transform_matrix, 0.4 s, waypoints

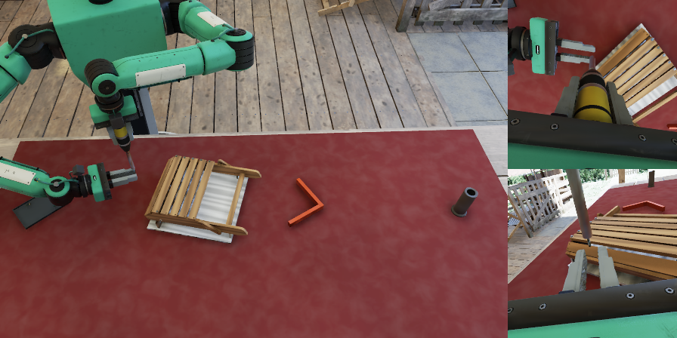R 507 -90 117, 3 99 -10, 100 -3 -1, 16. L 507 -82 278, 0 0 -100, 3 100 0, 34. Base. Camera 1401 -94 1136, -58 27 -77, 41 91 1
right matrix: 0.012 0.999 0.030 0.507 0.102 -0.031 0.994 -0.090 0.995 -0.009 -0.102 0.117; gripper: 0.016
left matrix: -1.000 0.030 -0.003 0.507 0.030 1.000 0.003 -0.082 0.003 0.003 -1.000 0.278; gripper: 0.034
base: 0.000 0.000 0.000

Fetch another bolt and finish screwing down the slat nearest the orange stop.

right matrix: 0.007 1.000 0.022 0.509 0.131 -0.023 0.991 -0.083 0.991 -0.004 -0.131 0.118
left matrix: -1.000 0.030 -0.003 0.537 0.030 1.000 0.003 -0.064 0.003 0.003 -1.000 0.278; gripper: 0.000
